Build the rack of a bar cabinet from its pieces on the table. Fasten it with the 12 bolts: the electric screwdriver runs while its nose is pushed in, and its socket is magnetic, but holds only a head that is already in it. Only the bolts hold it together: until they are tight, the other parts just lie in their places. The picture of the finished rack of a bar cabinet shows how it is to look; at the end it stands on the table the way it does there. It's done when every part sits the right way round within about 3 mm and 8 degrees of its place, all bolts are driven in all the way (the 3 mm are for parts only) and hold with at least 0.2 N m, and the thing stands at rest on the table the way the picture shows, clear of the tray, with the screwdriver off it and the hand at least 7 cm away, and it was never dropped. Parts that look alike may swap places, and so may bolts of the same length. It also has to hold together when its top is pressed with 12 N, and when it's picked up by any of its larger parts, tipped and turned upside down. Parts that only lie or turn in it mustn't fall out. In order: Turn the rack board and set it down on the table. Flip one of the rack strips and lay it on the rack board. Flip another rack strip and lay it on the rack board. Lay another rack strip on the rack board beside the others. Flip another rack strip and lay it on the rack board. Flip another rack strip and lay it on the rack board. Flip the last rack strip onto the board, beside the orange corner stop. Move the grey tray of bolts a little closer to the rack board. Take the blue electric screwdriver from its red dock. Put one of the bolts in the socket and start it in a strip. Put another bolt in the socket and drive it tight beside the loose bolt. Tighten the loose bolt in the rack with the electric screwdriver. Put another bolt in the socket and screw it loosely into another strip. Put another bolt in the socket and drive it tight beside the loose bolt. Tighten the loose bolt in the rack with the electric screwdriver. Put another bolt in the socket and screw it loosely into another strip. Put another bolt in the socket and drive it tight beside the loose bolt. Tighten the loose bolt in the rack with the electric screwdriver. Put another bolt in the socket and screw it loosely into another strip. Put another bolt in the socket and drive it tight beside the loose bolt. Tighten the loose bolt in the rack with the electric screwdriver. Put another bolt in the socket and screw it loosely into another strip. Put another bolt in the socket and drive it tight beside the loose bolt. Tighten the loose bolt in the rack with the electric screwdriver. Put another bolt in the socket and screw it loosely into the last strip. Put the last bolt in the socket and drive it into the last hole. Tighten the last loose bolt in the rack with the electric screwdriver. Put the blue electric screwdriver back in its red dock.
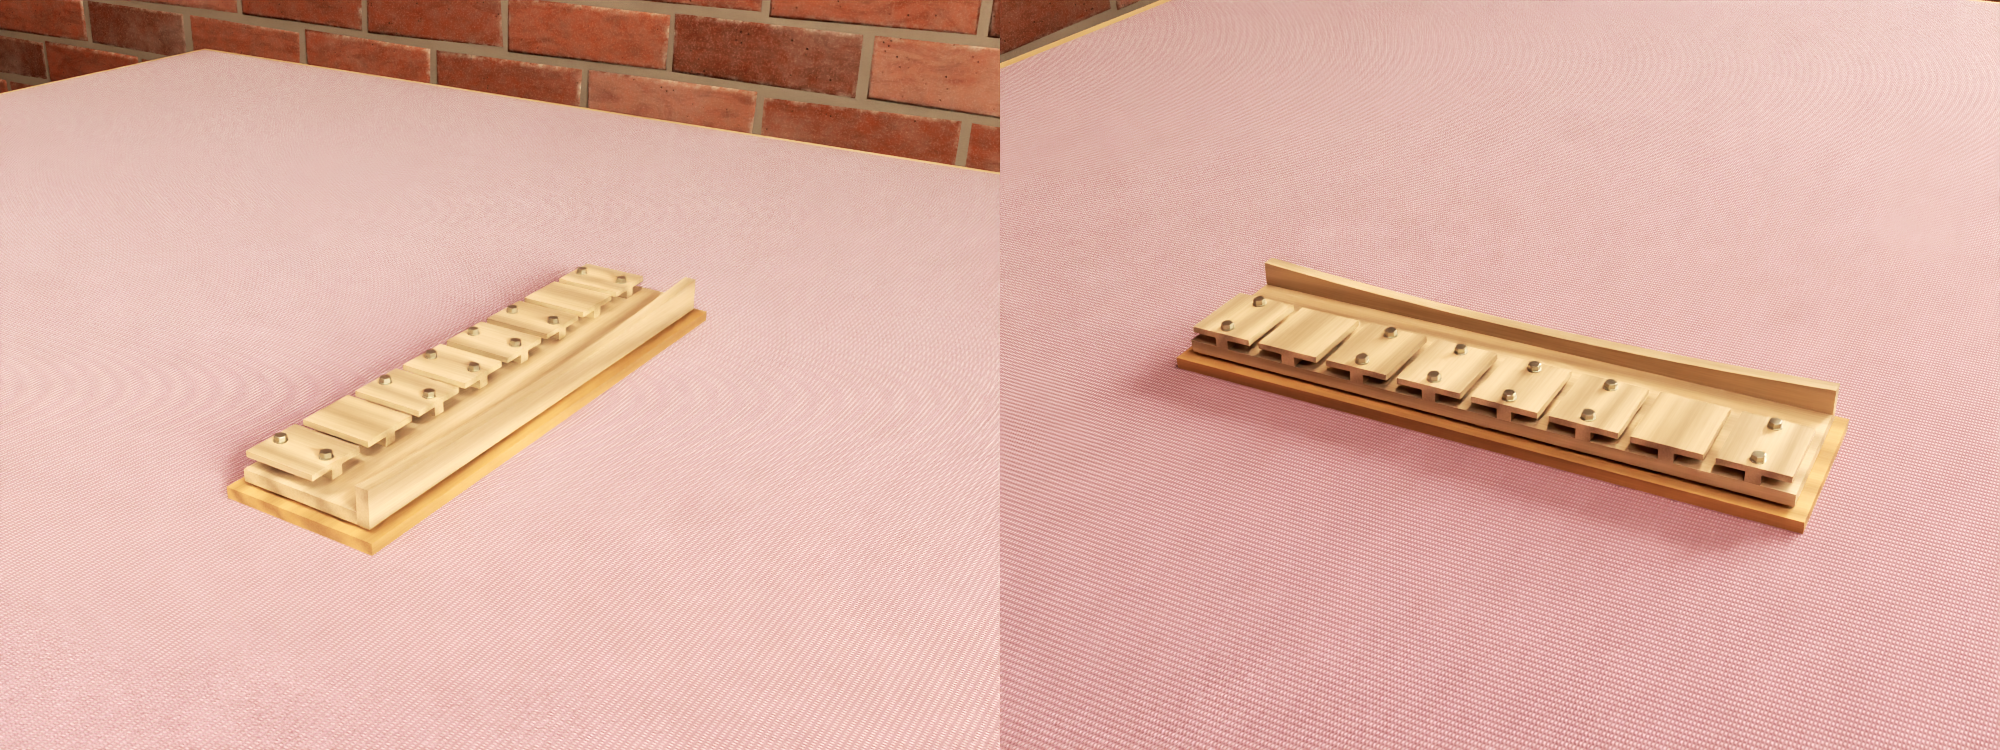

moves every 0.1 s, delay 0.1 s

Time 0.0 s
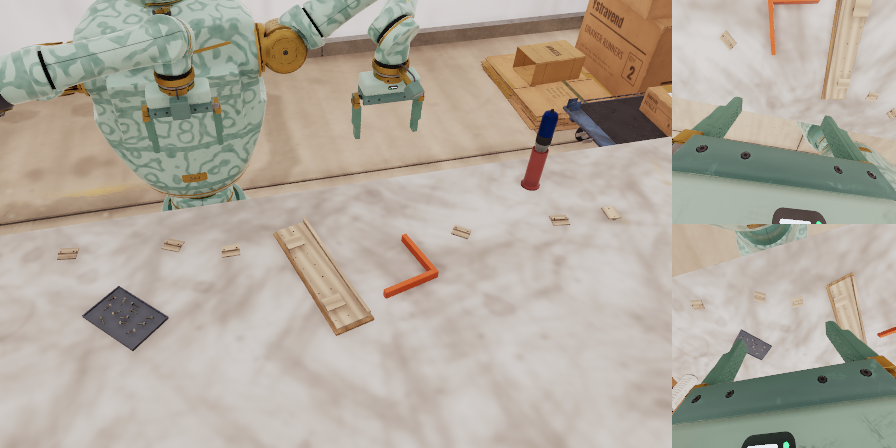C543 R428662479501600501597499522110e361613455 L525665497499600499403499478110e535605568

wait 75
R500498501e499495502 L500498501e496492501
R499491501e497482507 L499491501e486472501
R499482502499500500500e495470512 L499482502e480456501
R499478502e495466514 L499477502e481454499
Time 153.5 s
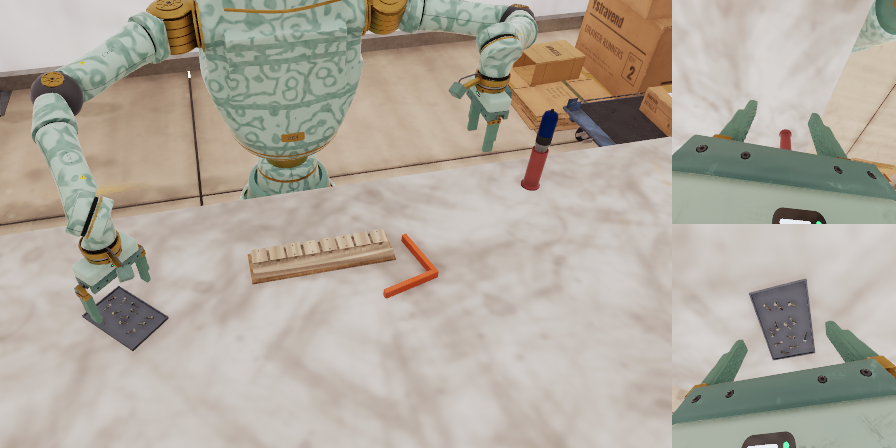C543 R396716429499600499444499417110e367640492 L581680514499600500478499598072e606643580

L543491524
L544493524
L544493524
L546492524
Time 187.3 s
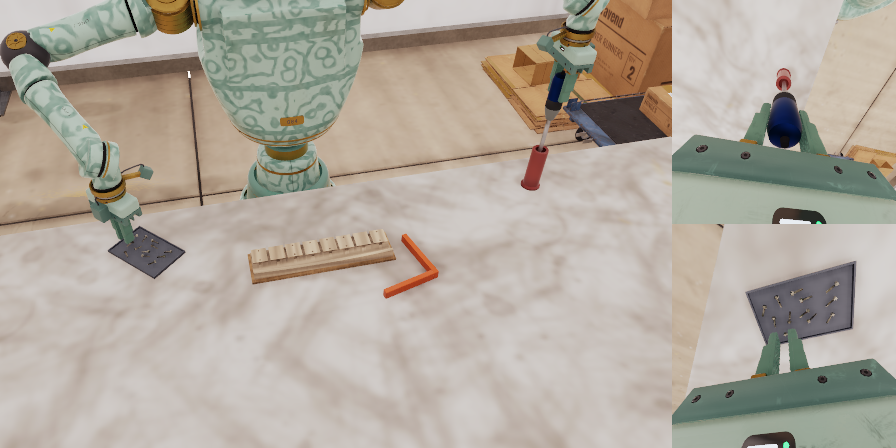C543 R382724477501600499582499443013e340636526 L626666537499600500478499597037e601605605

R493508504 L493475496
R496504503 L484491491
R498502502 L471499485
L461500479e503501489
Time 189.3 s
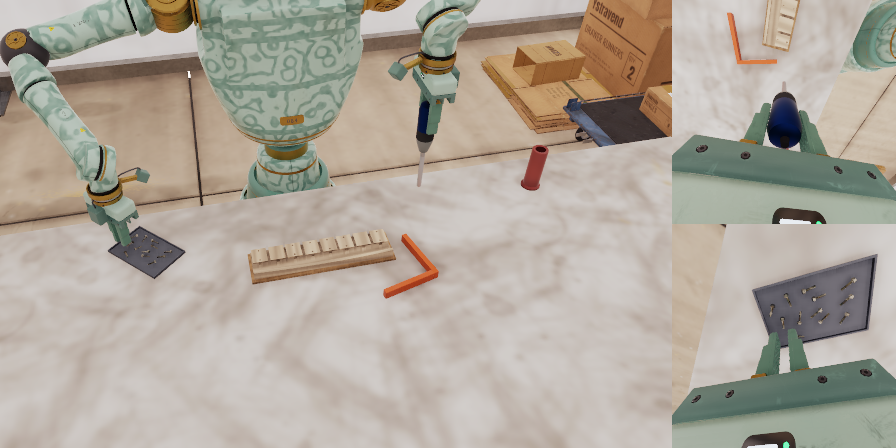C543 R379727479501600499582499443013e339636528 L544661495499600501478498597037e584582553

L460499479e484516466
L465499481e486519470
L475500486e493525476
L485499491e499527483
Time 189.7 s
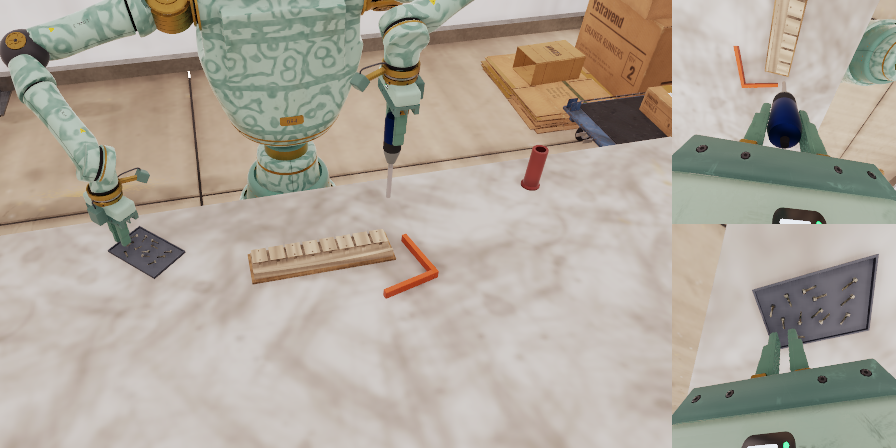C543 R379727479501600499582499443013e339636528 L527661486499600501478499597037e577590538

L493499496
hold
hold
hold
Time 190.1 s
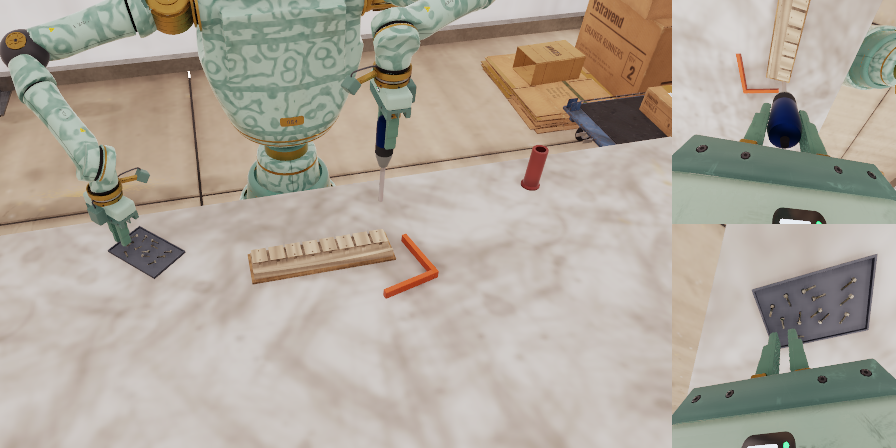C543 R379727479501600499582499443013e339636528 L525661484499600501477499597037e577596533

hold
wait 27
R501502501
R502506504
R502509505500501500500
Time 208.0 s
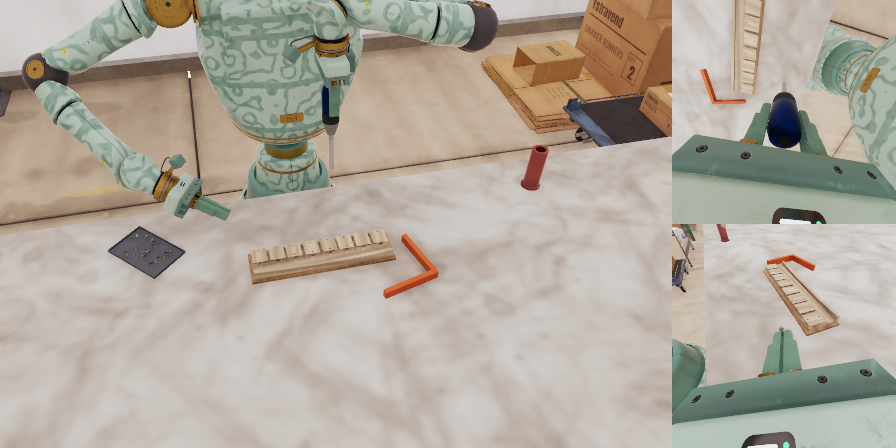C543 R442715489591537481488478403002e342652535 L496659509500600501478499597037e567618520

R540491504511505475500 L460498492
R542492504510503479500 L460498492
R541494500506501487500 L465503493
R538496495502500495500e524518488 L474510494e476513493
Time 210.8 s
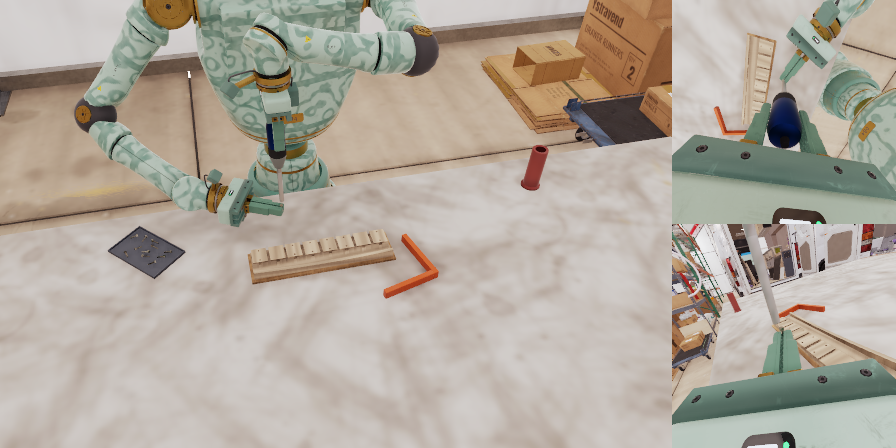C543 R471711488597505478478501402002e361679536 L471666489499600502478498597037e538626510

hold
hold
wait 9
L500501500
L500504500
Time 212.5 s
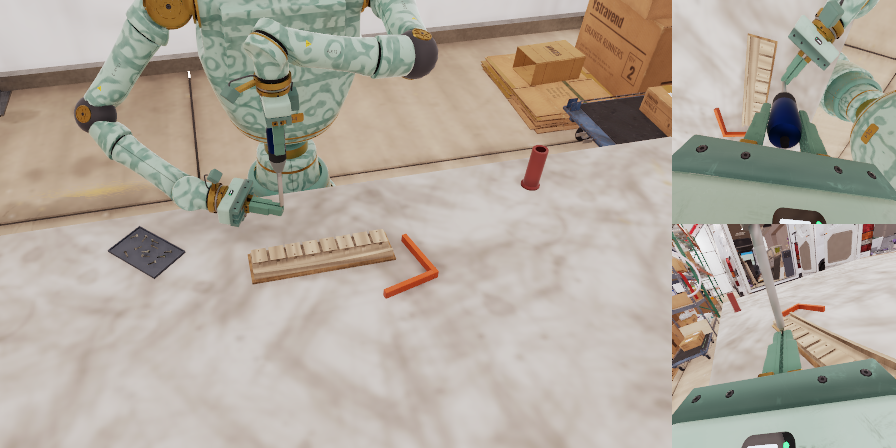C543 R471711489597505478478501402002e361679536 L471668488499600501478498597037e538628510

L500506501
L500506501
L501505500
hold
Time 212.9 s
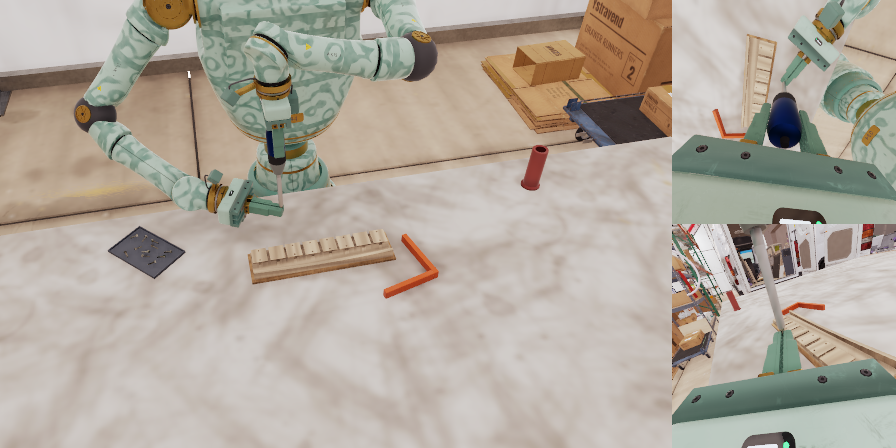C543 R471712489597506478478501402002e361679536 L470670488499600502478498597037e538629510

hold
hold
L500500500
L500498500
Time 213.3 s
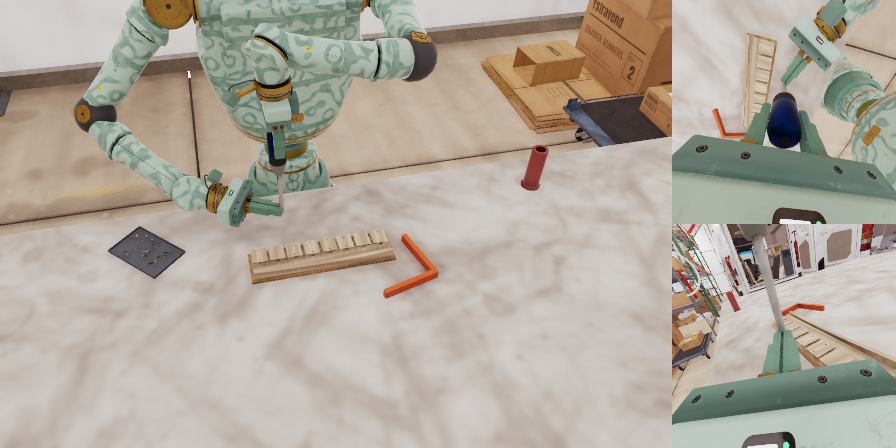C543 R471711488597506478478501402002e361679536 L471670488499600502478498597037e537629510

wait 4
L500500500
hold
hold
hold
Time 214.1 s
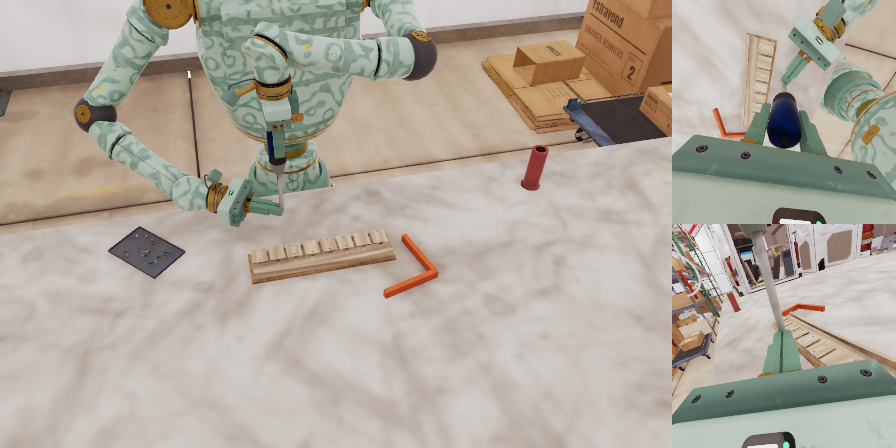C543 R471711488597506478478501402001e361679536 L471670488499600502478498597037e537629510

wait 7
R501499501500500500540 L500499500
R501499501500500500540 L500498500
R500500501500500500540 L503495500
R499502500500500500522 L508489500
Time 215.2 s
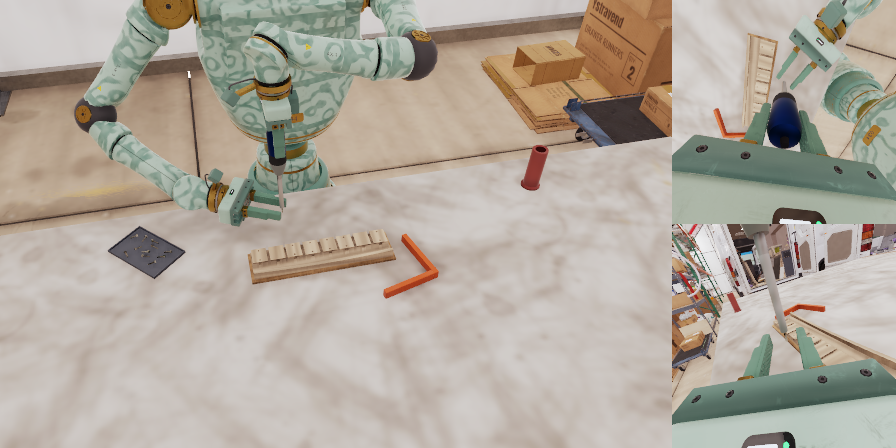C543 R472711489597505478478501402034e361679536 L471670488499600501478498597037e537629510

R510504499499498503500 L519489498
R529506498500494509500 L534495496
R542508497500491514500 L545501494e536508510
R545507496500490516500 L548504494
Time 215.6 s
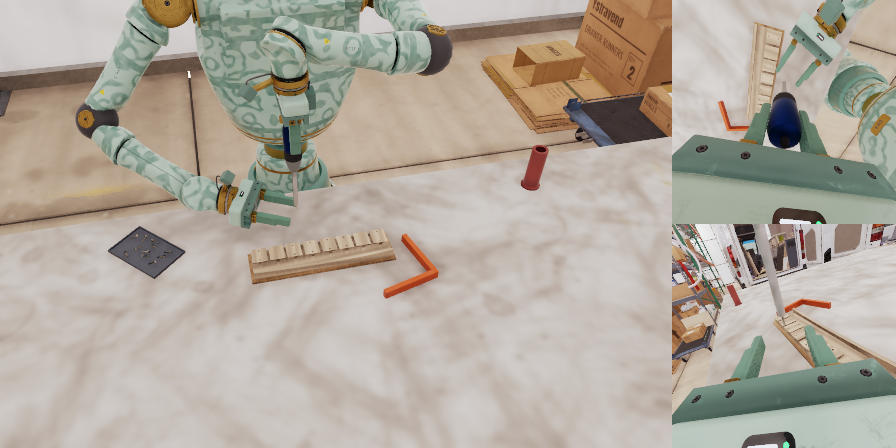C543 R479713488598513484484499401056e364679530 L481667487499600501478499598037e545627511

R543507496500490516500 L546505495
R541507496500489516500 L543504496
R541506495499489516500 L543504496
R541506495499489517500 L545504496e530510517
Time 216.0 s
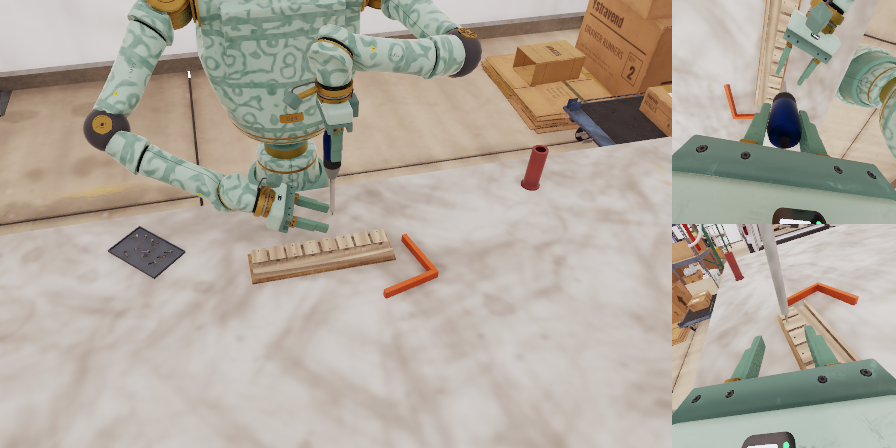C543 R498716486594535499500498400056e380667504 L501669484499600501478499598037e561631517

R540507496500489516500 L545505496
R540507495500488516500 L545506495
R536507496500490513500 L539510495
R530508497500494508500 L529517496
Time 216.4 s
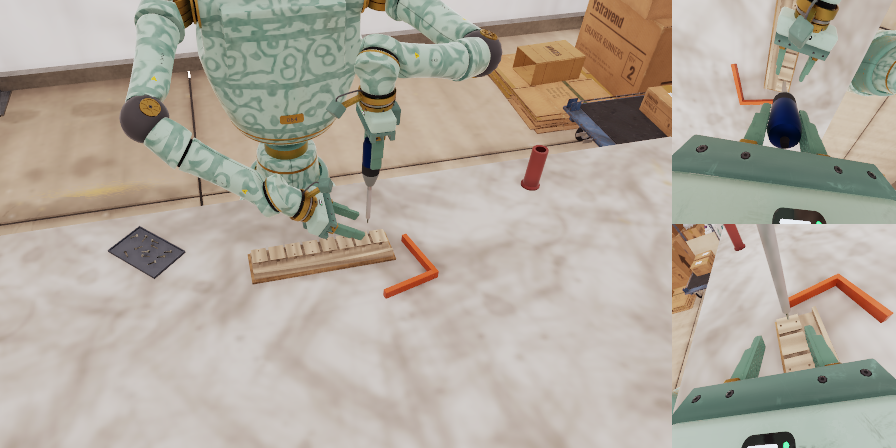C543 R514720484584553513515499401056e407650487 L518672482499600501478499598037e573635525

R520509499500498504500e531498503 L516518498
R509507501 L505514499
R502504501499500500500 L500508500
L499503500
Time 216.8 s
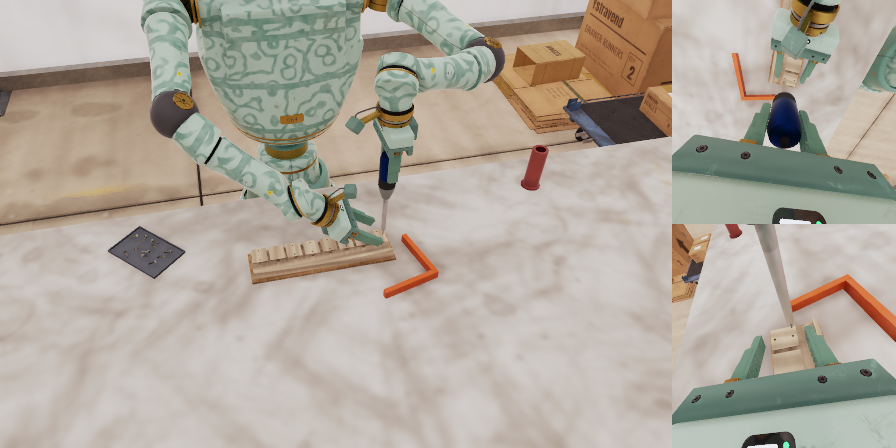C543 R523724483579559517521500402056e422648488 L527680481499600501478499598037e577641530

hold
hold
R500499501
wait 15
R500500501500500500494
R501501502 L499499501
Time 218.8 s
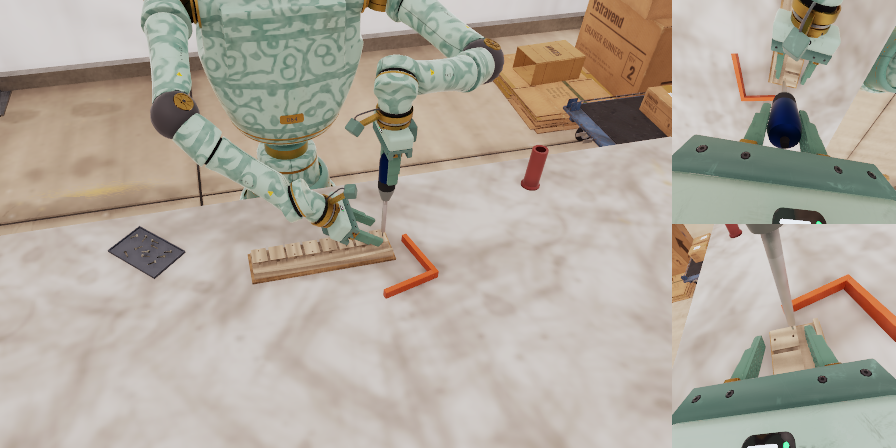C543 R523724484579559517521500402056e422648488 L527681480499600501478499597037e576642530

R504504504500500500491 L498500501
R505506504 L498501501
R503506502 L498501501e498506501
R501504500 L499501501
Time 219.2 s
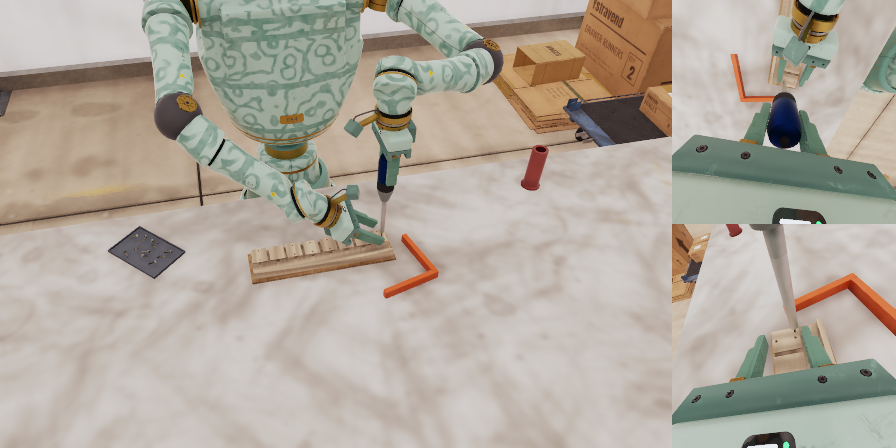C543 R524725485579559517521500402047e424650489 L526681481499600501478499597037e576643530

R500502501 L499499501
hold
hold
R500499500500500500460
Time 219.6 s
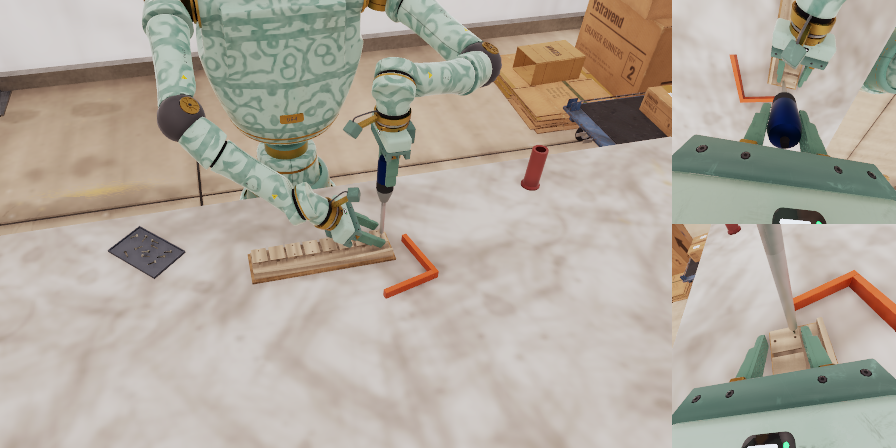C543 R525727485579559517521500402047e424651490 L526682481499600501478499597037e575644530

R500499500500500500460
R500499501500500500461
hold
hold
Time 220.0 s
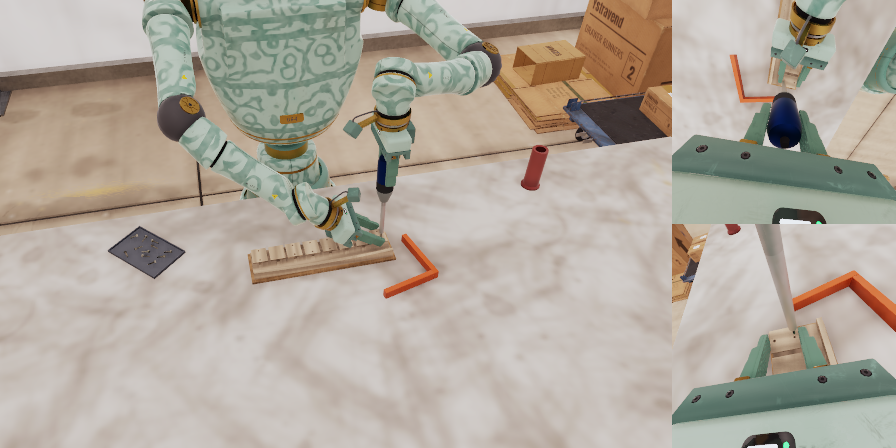C543 R525727485579559517521500402040e424651490 L526682481499600501478499597037e575644530

R499500500
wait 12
R500499500
hold
hold
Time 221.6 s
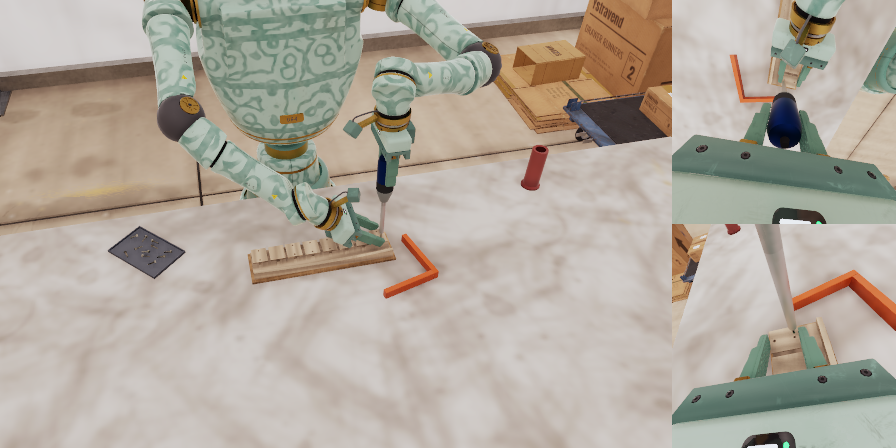C543 R525727484579559517521500402040e424651490 L526682481499600501478499597037e575644530

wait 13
L500501501
L499506501
L499509501
L499505500
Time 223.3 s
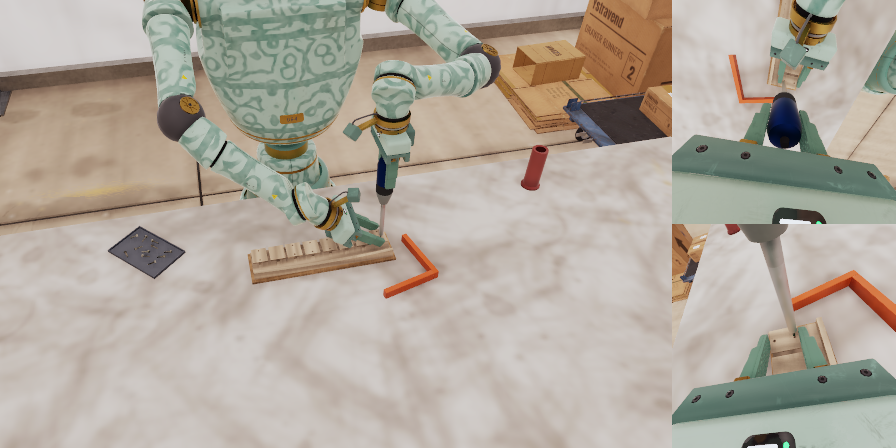C543 R525727484579559517521500402040e424651490 L526683481499600501478499597037e575645530

L500502500
hold
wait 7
L500501501
L500499501
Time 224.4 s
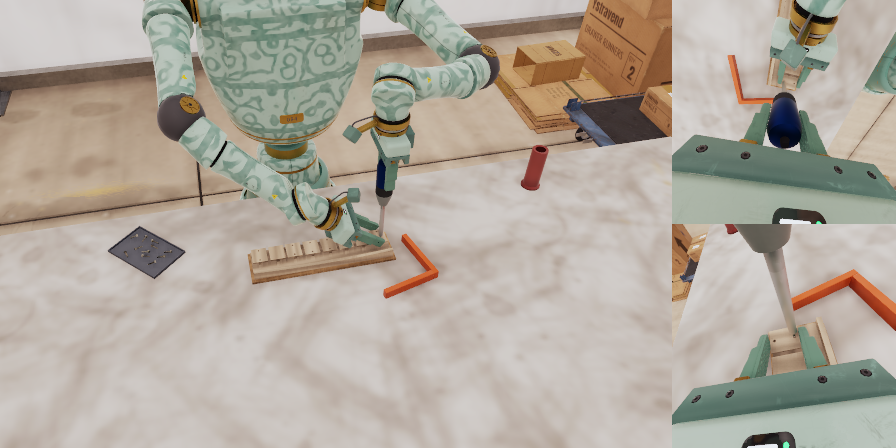C543 R525727484579559517521500402040e424651490 L526684481499600501478498598037e575646530

L499498500
L499498500
hold
L500498501
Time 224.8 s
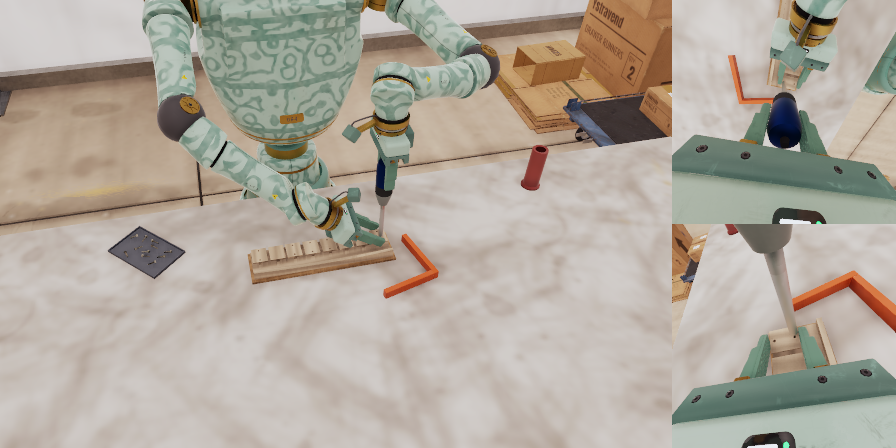C543 R525727484579559517521500402040e424651490 L526684481499600501478498597037e575645530

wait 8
L500499501
L499501501
hold
hold
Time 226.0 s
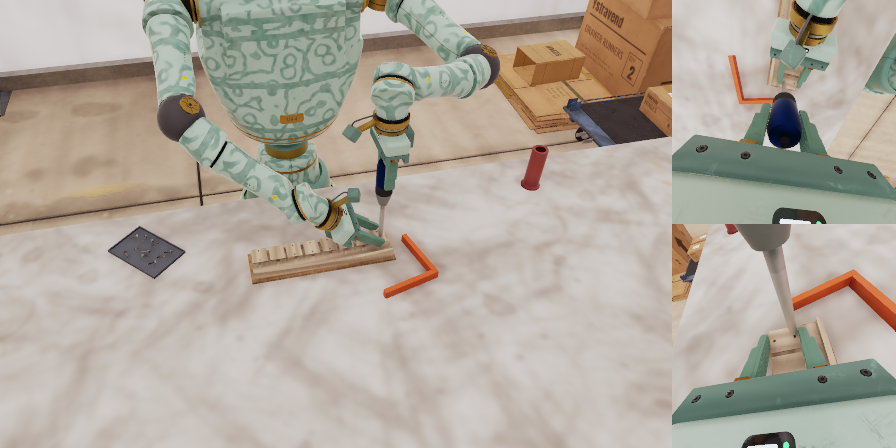C543 R525727484579559517521500402040e424651490 L526684481499600501478499597037e575646530

hold
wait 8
L500500501
L500501501
L500502501
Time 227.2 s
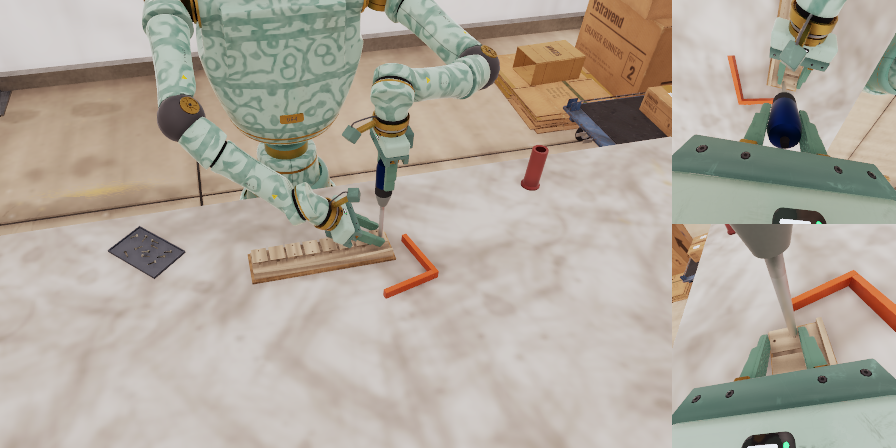C543 R525727484579559517521500402040e424651490 L526685481499600501478499597037e575646530

L500503500
L500503500
L499503501
L500504501
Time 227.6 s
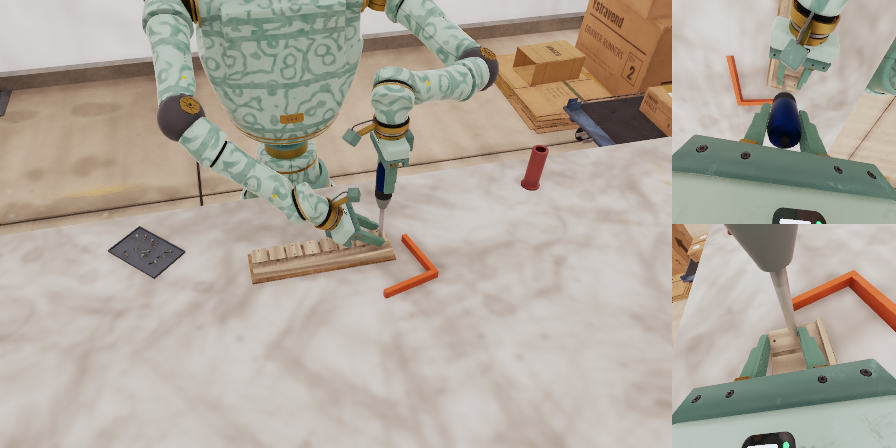C543 R525727484579559517521500402040e424651490 L526686481499600501478499597037e575647531

L500503501
hold
hold
hold
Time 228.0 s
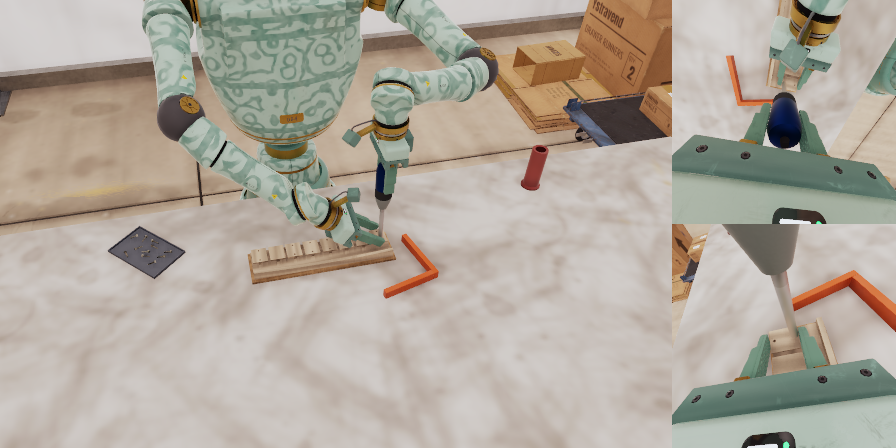C543 R525727484579559517521500402040e424651490 L526687481499600501478499597037e575648531

L500503500
hold
hold
hold
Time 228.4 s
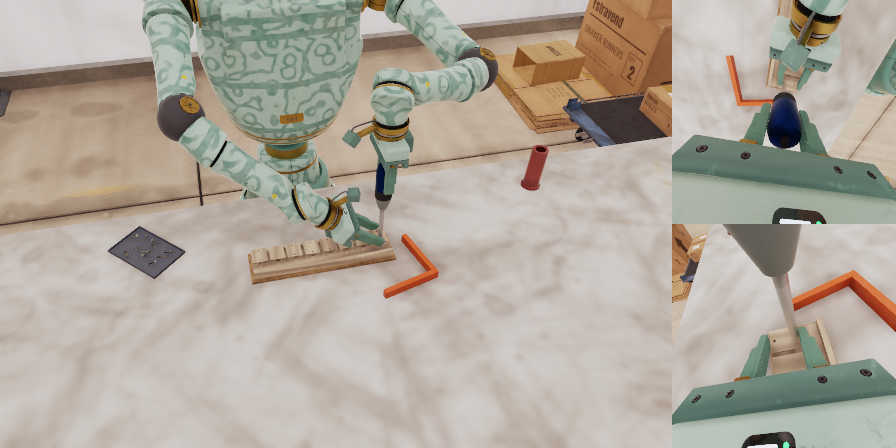C543 R525727484579559517521500402040e424651490 L526687481499600501478499597037e575648531

L500503501
hold
hold
hold
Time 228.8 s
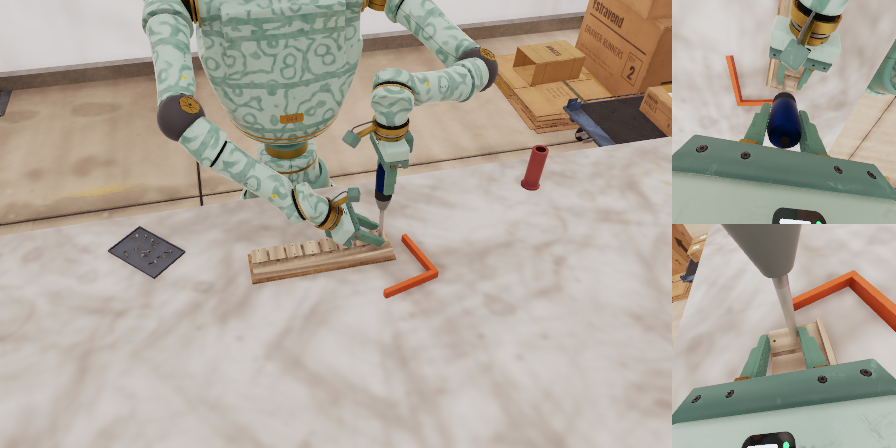C543 R525727484579559517521500402040e424651490 L526687481499600501478499597037e575648531

hold
hold
hold
hold
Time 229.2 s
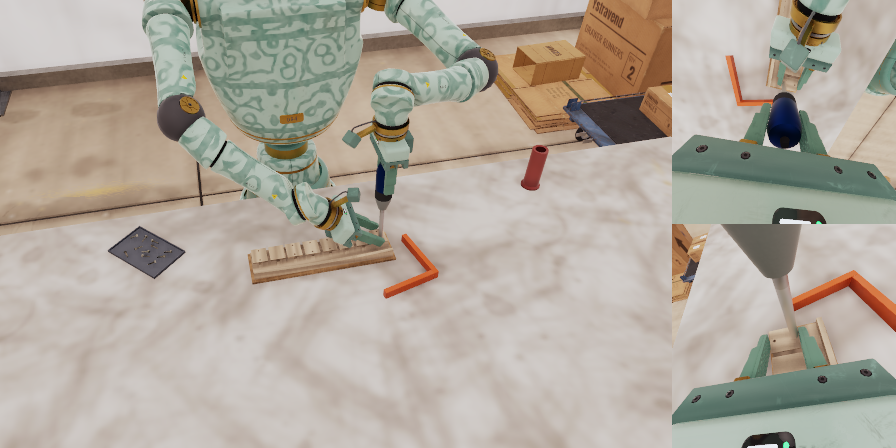C543 R525727484579559517521500402040e424651490 L526687481499600501478499597037e575648531

L500501501
L500498501
L500494501
L500491501
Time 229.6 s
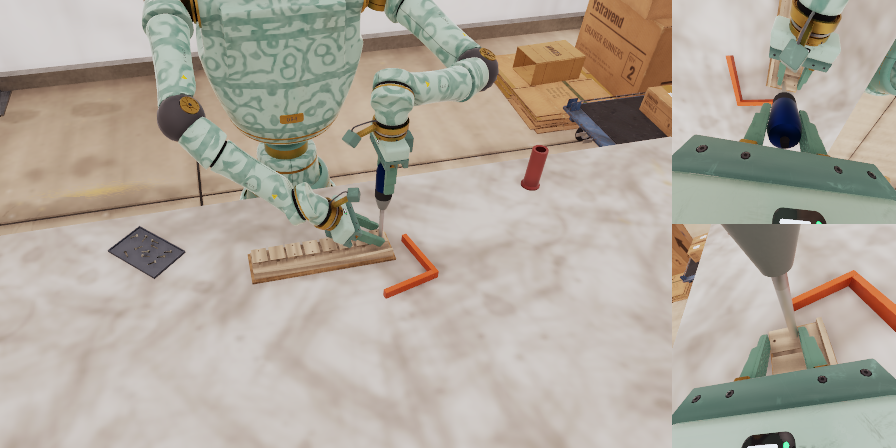C543 R525727484579559517521500402040e424651490 L526687481499600501478499597037e575648531

L500487501
L500487501
L499489501
L500489500
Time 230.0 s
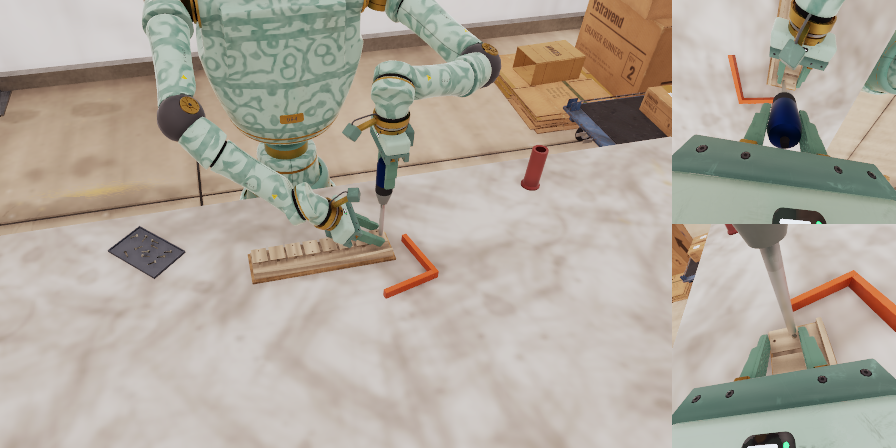C543 R525727484579559517521500402040e424651490 L526683481499600501478499598037e575644530

R500499501500500500514 L500489500
L500492500
L500496501
R500500500
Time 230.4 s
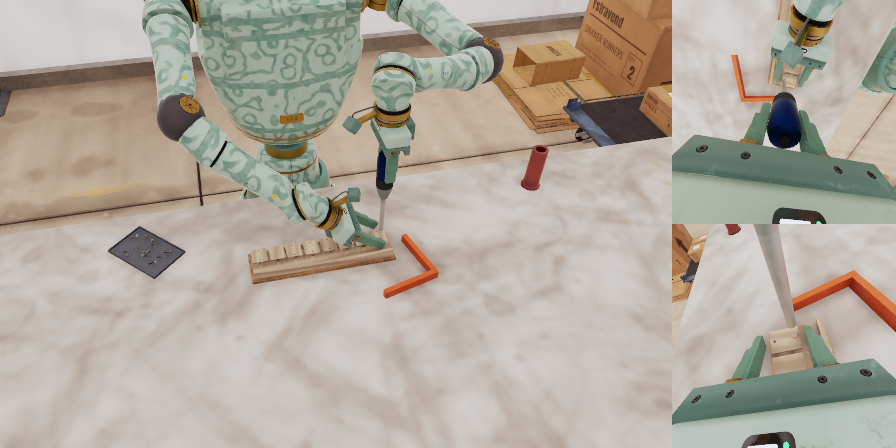C543 R525727485579559517521500402054e424651490 L526679481499600501478499597037e576641529

hold
hold
hold
hold
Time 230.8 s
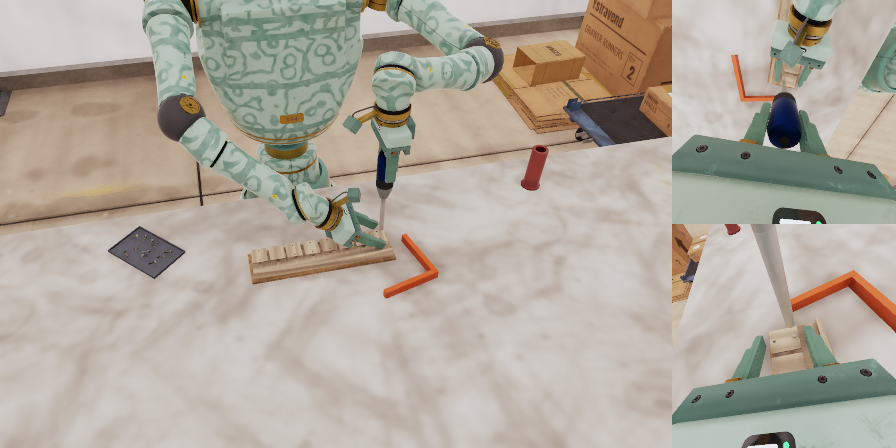C543 R525727484579559517521500402054e424651490 L526679481499600501478499597037e576641529

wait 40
R499498501
R496493500
R491489499
R485487497
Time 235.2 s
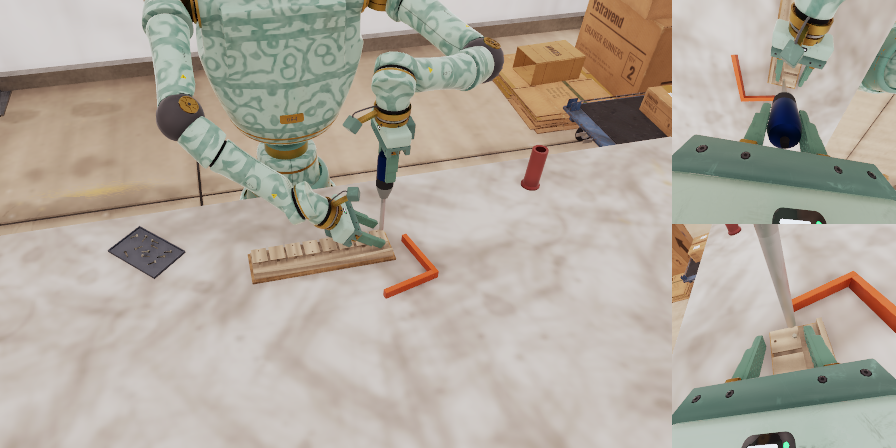C543 R524726484579559517521500402054e423650489 L526679481499600501478499597037e576641529

R478484494
R469479491
R463475488500499500460
R461474484500499500460
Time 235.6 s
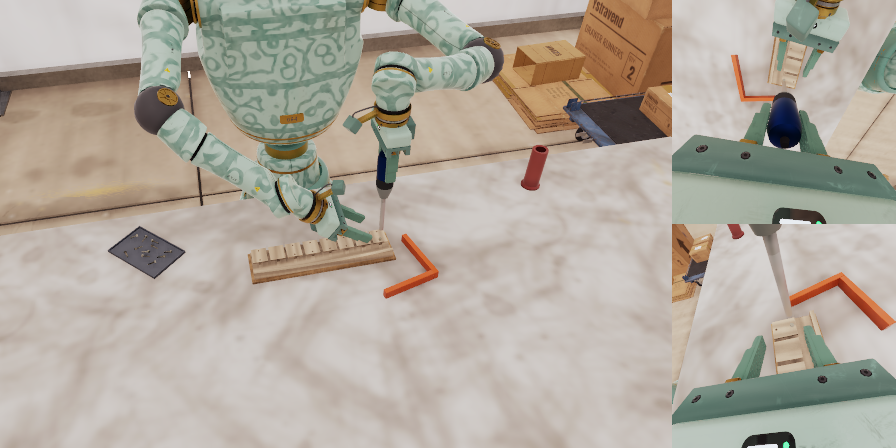C543 R515719482579559516520500402054e414643485 L526679481499600501478499597037e576641529

R463475480500499500461
R465476476
R465477473
R463478472e473484503
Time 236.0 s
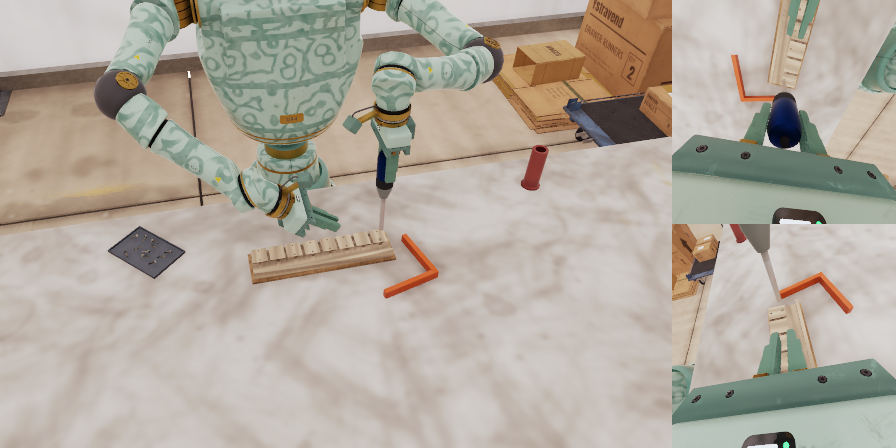C543 R499708473579559517521500402010e399634484 L526679481499600501478499597037e576641529

R460480473
R458484477
R455489482
R453494488e471495510
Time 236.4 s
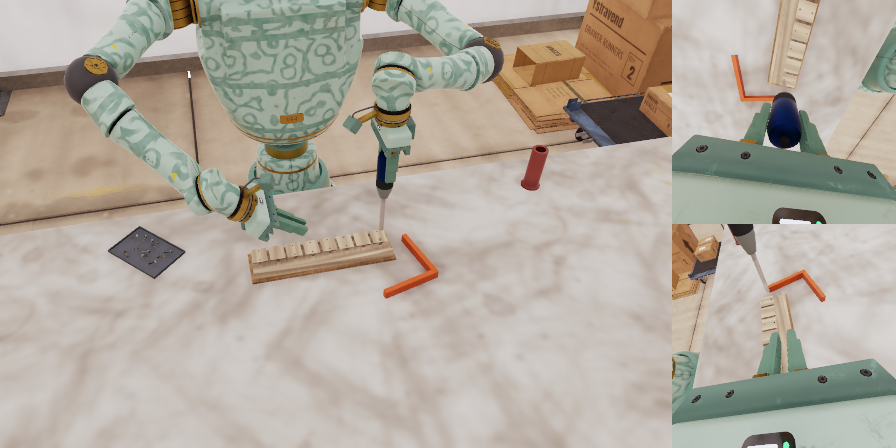C543 R482700462579559517521500402010e387629486 L526679481499600501478499597037e576641529

R451497491499500502500
R449501493497499507500
R447504495495498513500
R447505495494497518500
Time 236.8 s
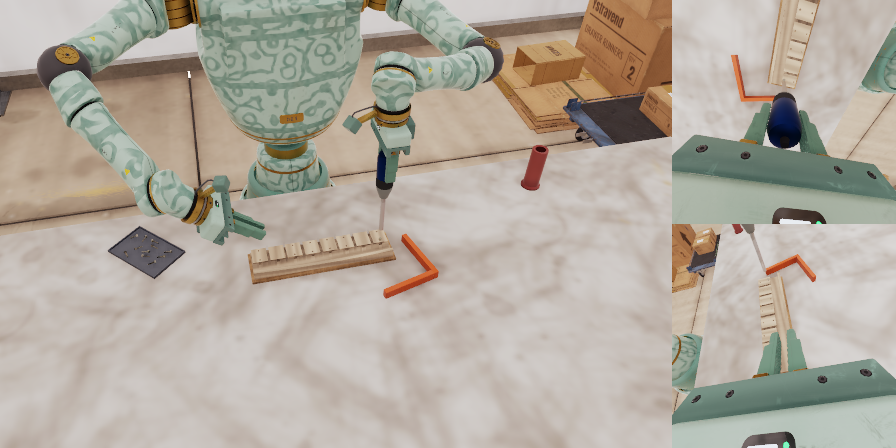C543 R460699457576563516522499402010e374625491 L526679481499600501478499597037e576641529

R446507496493497521500e484483510
R445510498493497521500e481491512
R446513502493497521500e481495512
R446516505494496522500e482499513
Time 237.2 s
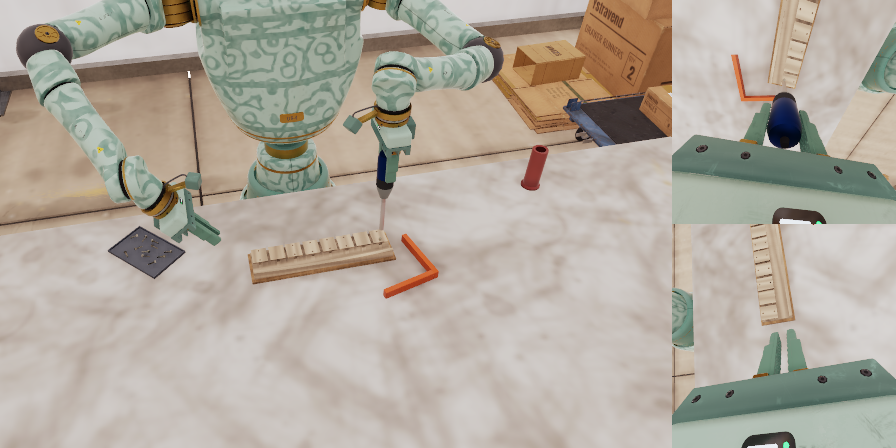C543 R437702455556582511526495404010e366618496 L526679481499600501478499597037e576641530

R448518508494496522500e483502513
R451521513493496522500e484505513
R452525516494496522500e484510513
R454524516494496522500e486512512
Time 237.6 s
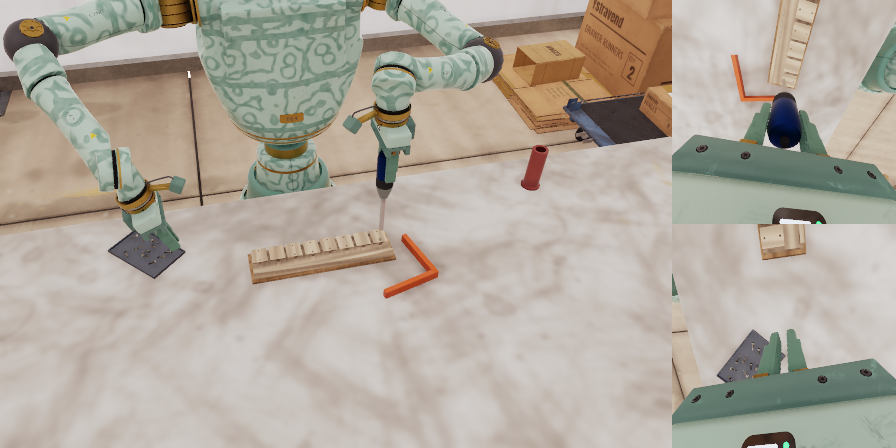C543 R414710459527596505533496406010e358619502 L526680481499600501478499597037e576641529

R458525515495496519500e488515511
R468526512497498512500e490518510
R478526510499499506500
R490519505
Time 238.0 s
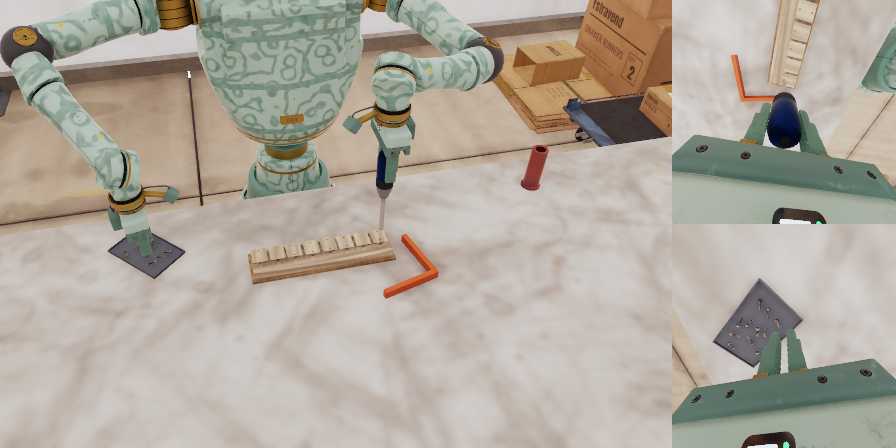C543 R396721465502600499538499408010e352626507 L526679481499600501478499597037e576641529

R497512502
hold
R500501500
hold
